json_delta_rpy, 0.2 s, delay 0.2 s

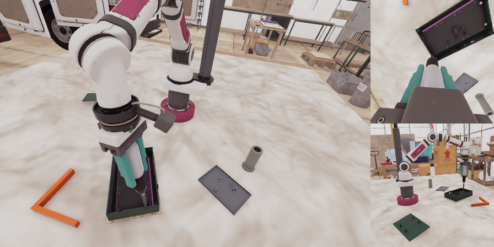R 499 34 937, 1 13 -99, -99 14 0, 34. Camera 697 155 1258, -78 -12 -62, -23 97 10

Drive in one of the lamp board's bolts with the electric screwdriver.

{"arm": {"position": {"x": 1.9, "y": 5.4, "z": -0.2}, "rotation": {"roll": -2.3, "pitch": 0.2, "yaw": 0.0}, "grip": 0.00}}
